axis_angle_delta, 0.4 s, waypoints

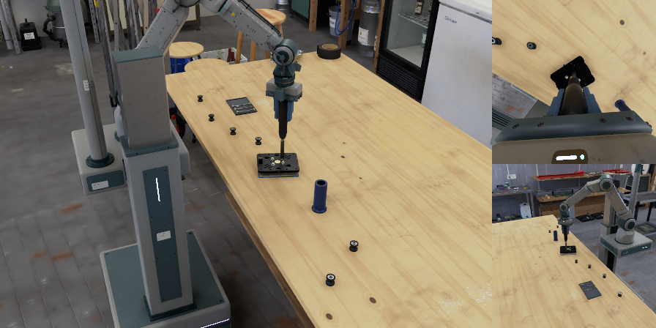R -148 -458 200, 1 0 -100, -74 -68 0, 34. Base. Camera -1564 210 1006, 79 -30 -54, -36 -93 -1

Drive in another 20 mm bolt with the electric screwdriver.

position: 0.1 -0.1 -0.6; rotation: 0.65 0.70 0.31 0.9; gripper: 2.5
base: 0.0 0.0 0.0
